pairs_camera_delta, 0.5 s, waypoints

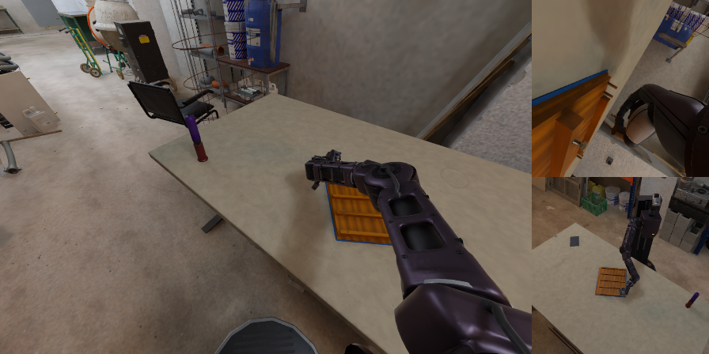R 314 -51 744, 94 15 31, -14 -66 74, 0, tips 15 34 90, 16 45 91, 6 37 56, -8 35 50, -18 34 46. Base. Head -5 45. Camera 546, 0 -70 -71

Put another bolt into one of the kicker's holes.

position x=+0 y=+6 z=+7 grip=+1 thumb thumb_x=+0 thumb_y=+2 thumb_z=-1 index index_x=+1 index_y=-2 index_z=-1 middle middle_x=+0 middle_y=+0 middle_z=-1 little little_x=+0 little_y=+0 little_z=+0 | base forward=+0 left=+0 turn_left=+0.0
